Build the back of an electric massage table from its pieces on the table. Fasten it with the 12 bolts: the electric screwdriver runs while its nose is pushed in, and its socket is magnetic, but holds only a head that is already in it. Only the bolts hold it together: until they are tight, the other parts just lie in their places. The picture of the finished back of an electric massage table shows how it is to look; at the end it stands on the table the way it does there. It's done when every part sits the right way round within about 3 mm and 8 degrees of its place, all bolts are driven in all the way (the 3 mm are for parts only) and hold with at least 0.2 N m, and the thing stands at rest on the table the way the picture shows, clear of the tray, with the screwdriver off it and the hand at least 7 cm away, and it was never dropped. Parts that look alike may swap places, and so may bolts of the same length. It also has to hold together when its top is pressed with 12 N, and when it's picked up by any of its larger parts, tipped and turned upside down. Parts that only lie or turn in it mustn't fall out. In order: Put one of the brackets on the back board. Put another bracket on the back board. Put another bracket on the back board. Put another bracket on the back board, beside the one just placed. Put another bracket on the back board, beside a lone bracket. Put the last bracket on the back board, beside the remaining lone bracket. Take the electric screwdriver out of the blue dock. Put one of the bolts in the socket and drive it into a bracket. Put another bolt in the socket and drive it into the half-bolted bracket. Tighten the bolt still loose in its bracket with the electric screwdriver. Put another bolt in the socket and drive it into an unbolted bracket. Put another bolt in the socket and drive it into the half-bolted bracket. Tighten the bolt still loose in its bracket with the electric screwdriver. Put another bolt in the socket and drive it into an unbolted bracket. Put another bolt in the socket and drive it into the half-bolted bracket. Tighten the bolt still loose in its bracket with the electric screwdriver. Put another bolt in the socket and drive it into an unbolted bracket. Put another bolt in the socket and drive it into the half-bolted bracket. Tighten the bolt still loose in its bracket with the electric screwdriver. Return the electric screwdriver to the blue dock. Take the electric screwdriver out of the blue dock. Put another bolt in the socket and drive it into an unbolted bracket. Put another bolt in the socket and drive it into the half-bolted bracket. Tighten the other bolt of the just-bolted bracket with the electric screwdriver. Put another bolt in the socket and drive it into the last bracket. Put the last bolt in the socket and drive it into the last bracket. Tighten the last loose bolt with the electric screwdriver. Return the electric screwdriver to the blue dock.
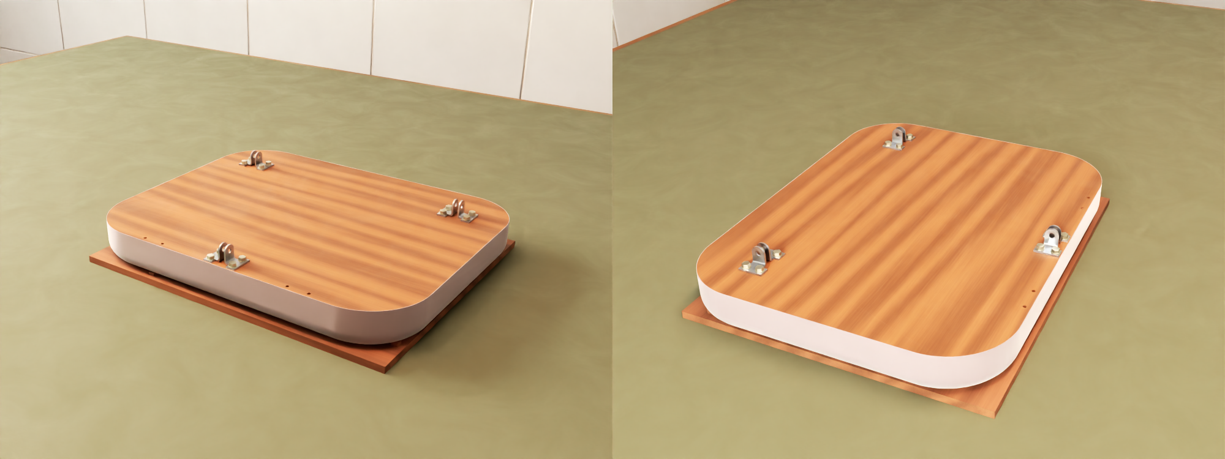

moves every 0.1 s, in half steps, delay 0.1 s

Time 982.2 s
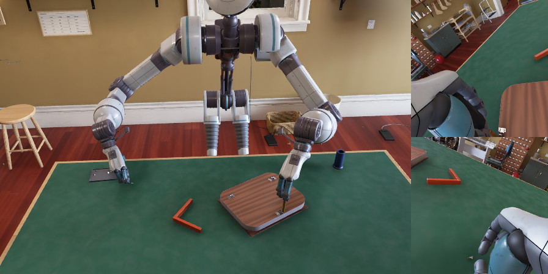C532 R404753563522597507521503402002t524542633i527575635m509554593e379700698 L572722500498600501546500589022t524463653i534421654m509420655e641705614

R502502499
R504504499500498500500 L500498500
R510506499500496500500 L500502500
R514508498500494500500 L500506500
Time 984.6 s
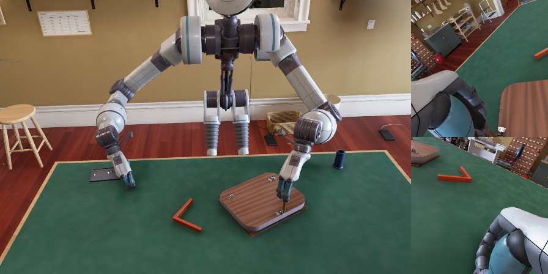C532 R409759562521597509529503404000t524548633i528564635m509553589e380702694 L572723500498600501546500589022t524463653i534422654m509420655e641705614

R499486498m500500496 L498512501
R501490498m500500496
R499494498m500500496
R500496500m500500496 L500514500
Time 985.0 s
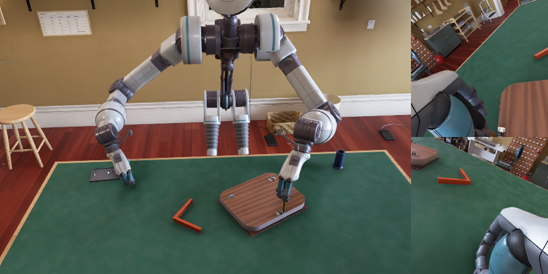C532 R409757562521597509529503404000t524549633i528564635m509554584e380701694 L572723500498600501545500589022t524463653i534422654m509420655e641705614

Rm500500497
Rm500501497
hold
Rm500502499
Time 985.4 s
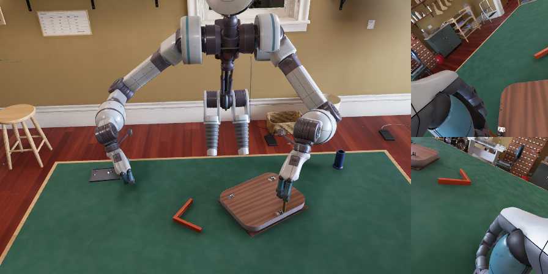C532 R409756563521597509529503404000t524549633i528564635m509554580e379700694 L572723500498600501546500589022t524463653i534422654m509420655e641705614

Rm500501499 L500516500
hold
hold
hold
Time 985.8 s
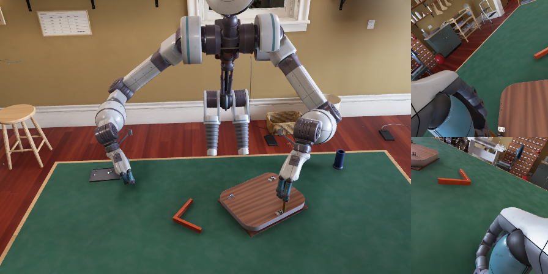C532 R409756563521597509529503404000t524549633i528564635m509556579e379700694 L572723500498600501546500589022t524463653i534422654m509420655e641705614

L499514498
L499510498
L500504500
L500496500
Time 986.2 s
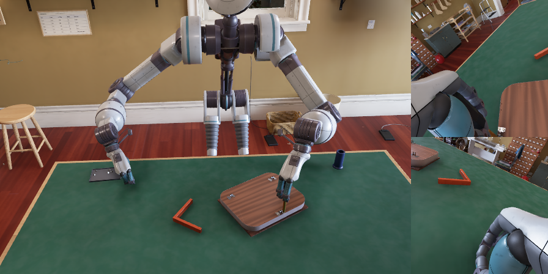C532 R409756563521597509529503404000t524549633i528564635m509556578e379701694 L572723500498600501546500589022t524463653i534422654m509420655e641705614

L500486500
L500478500
L500470500
R500500500 L500470500
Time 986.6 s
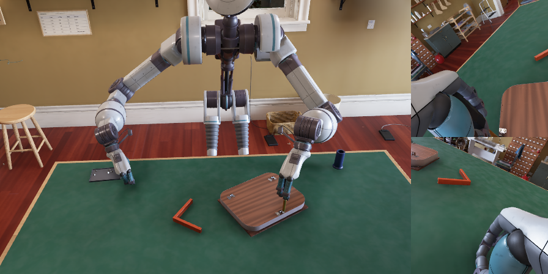C532 R409756562521597509529503404000t524549633i528564635m509556578e379701694 L572720500498600501546500589022t524463653i534422654m509420655e641705613

Ri501497499 L500476500
L500482500
hold
hold
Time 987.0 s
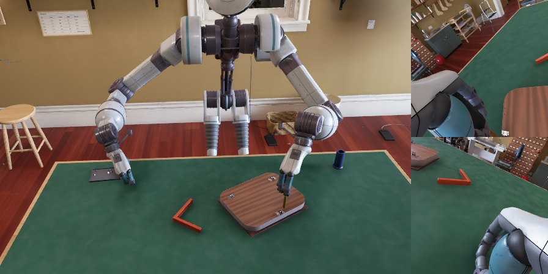C532 R409756562521597509529503404000t524548633i528564635m509556578e379701694 L572716500498600501546500589022t524463653i534422654m509420655e642703612

hold
hold
Rt501505498
Re455432496 Le472526504
hold
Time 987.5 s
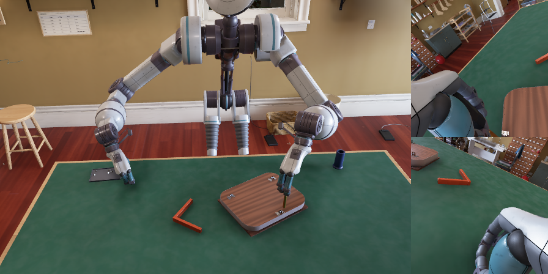C532 R409756562521597509529503404000t524549633i529564635m509556578e377697694 L572716500498600501546500589022t524463653i534422654m509420655e640704612

L496498501
R501504502499500498500
hold
hold
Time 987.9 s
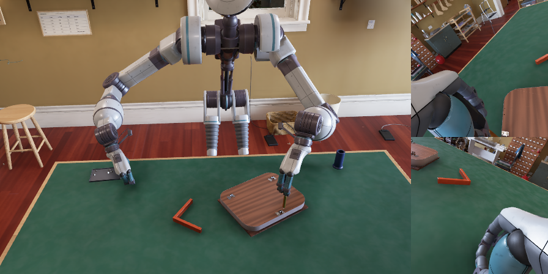C532 R409756562521597509529503404000t524549633i529564635m509556578e374692693 L572715500498600501546500589022t524463653i534422654m509420655e638706612

hold
hold
Rt502504497
hold
hold
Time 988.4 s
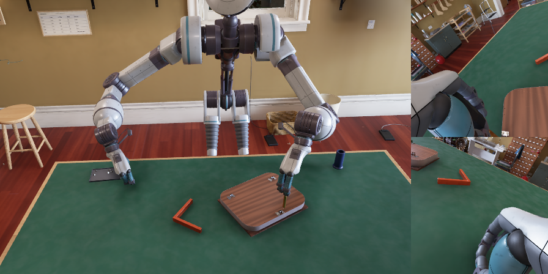C532 R409756562521597509529502404000t525549633i529564635m509556578e374692693 L572715500498600501546500589022t524463653i534422654m509420655e638706612

hold
hold
hold
hold
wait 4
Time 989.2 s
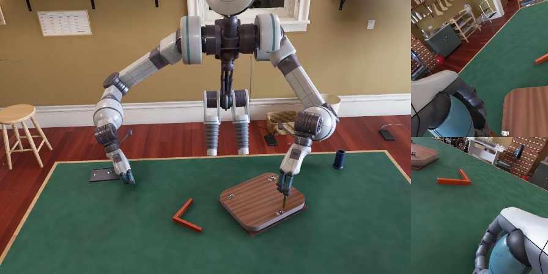C532 R409756562521597509529502404000t525548633i529564635m509556578e374692693 L572715500498600501546500589022t524463653i534422654m509420655e638706612

hold
hold
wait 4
L500496500500502500500
L500490500500508500500
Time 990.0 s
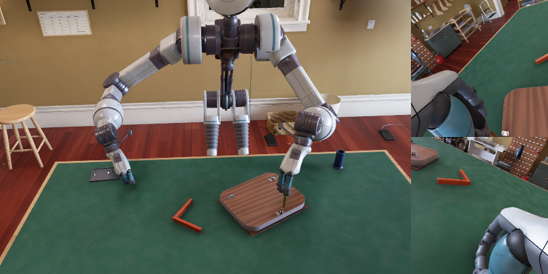C532 R409756562521597509529502404000t525548633i529564635m509556578e374692693 L572715500498600501546500589022t524463653i534422654m509420655e638706612

L499484498500514500500
L497484497500524500500
L495488497500532500500
L495496497498536501500
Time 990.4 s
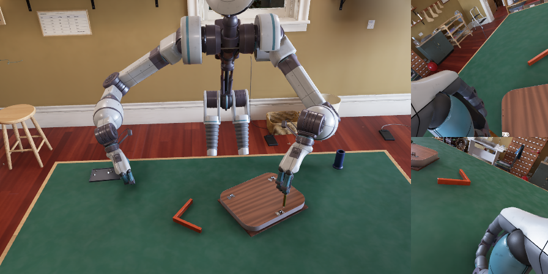C532 R409756562521597509529502404000t525548633i529564635m509556578e374692693 L571713500499600501557500582022t524463653i534422654m509420655e638704610

L495506497500532500500
L498512499500524500500
Ri500498499 L498510499501516502500
L500506500
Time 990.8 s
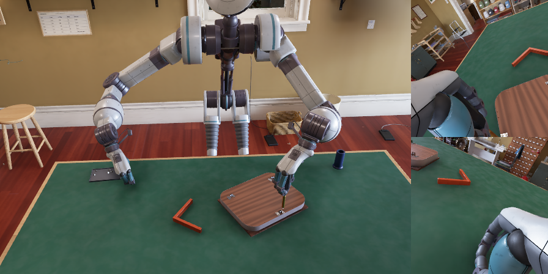C532 R409756562521597509529502404000t525548633i529564635m509556578e374692693 L571715499499600501572500569022t524463653i534422654m509420655e638701608

hold
hold
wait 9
Rt501505497
hold
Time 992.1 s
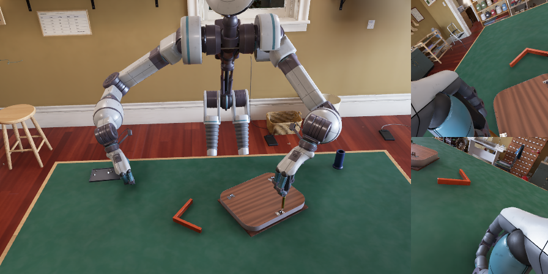C532 R409756562521597509529502404000t525549633i528564635m509556578e374692693 L571716499498600501573500568022t524463653i534422654m509420655e638702608

hold
hold
hold
hold
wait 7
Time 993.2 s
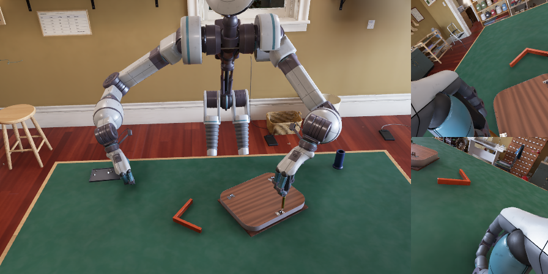C532 R409756562521597509529502404000t525549633i528564635m509556578e374692693 L571716499498600501573500568022t524463653i534422654m509420655e638702608

hold
L501498502
L502500501
L505504503
L505508505
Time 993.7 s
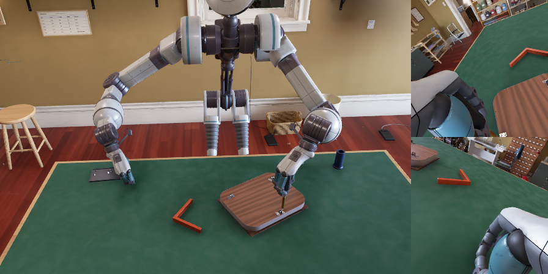C532 R409756562521597509529502404000t525549633i528564635m509556578e374692693 L571716499498600501574500568022t524463653i534422654m509420655e639702608

L506510507
L507512504
L505512503
L502512501
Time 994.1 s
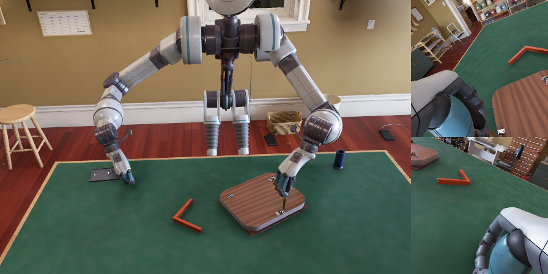C532 R409756562521597509529502404000t525549633i528564635m509556578e374692693 L572718500498600501574500568022t524463653i534422654m509420655e639703610

L501508502
hold
hold
L500498500
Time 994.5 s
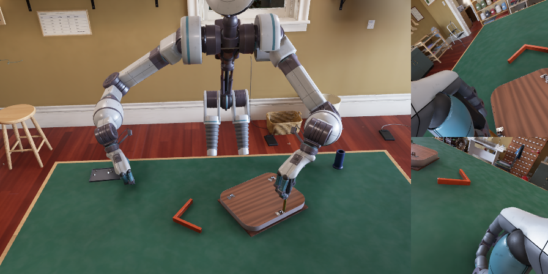C532 R409756562521597509529502404000t525549633i528564635m509556578e374692693 L573720501498600501574500568022t524463653i534422654m509420655e639704611

hold
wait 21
L498498501
L498500501
hold
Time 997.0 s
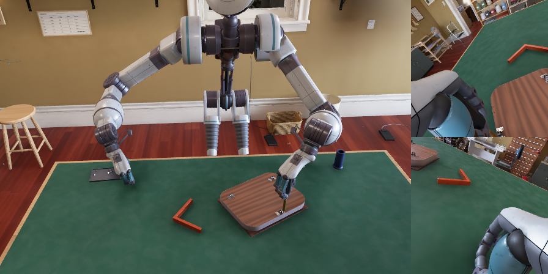C532 R409756562521597509529502404000t525549633i528564635m509556578e374692693 L572721500498600501574500568022t524463653i534422654m509420655e639704611

L500500500
hold
L500500500
hold
hold
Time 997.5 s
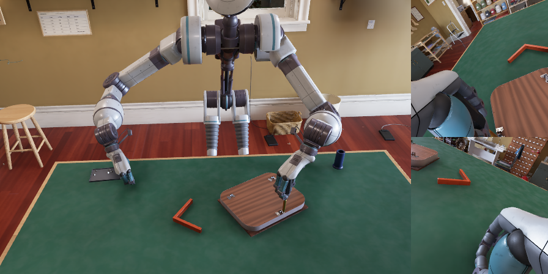C532 R409756562521597509529502404000t525549633i528564635m509556578e374692693 L572721500498600501573500568022t524463653i534422654m509420655e639704611

L498498501
hold
L498500501
hold
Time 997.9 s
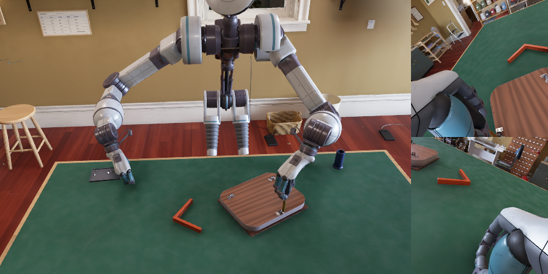C532 R409756562521597509529502404000t525549633i528564635m509556578e374692693 L572721500498600501574500568022t524463653i534422654m509420655e639704611

L500500500
hold
hold
L500498500
hold
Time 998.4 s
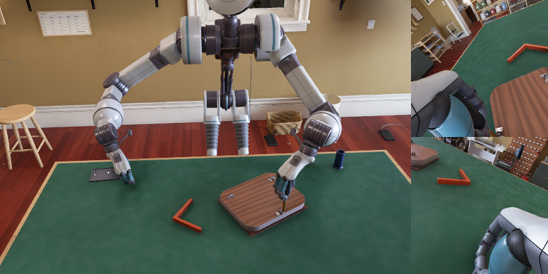C532 R409756562521597509529502404000t525549633i528564635m509556578e374692693 L572722500498600501573500568022t524463653i534422654m509420655e639704611

hold
hold
hold
hold
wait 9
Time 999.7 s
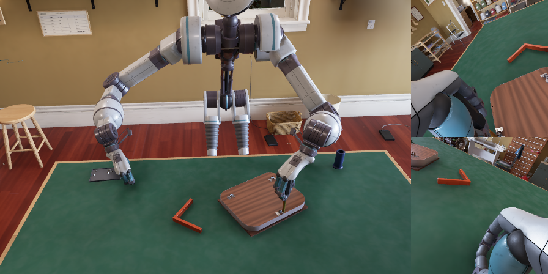C532 R409756562521597509529502404000t525549633i528564635m509556578e374692693 L572722500498600501573500568022t524463653i534422654m509420655e639704611

hold
hold
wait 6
L500498500
L500502500
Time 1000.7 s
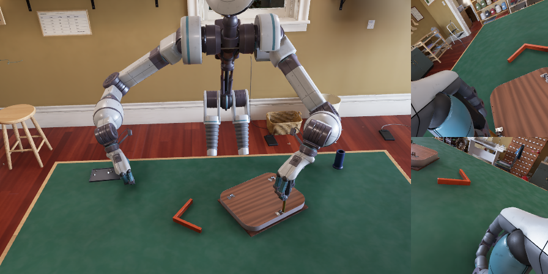C532 R409756562521597509529502404000t525549633i528564635m509556578e374692693 L572722500498600501573500568022t524463653i534422654m509420655e639704611

L498504501
L498506501
L500508500
L500510500
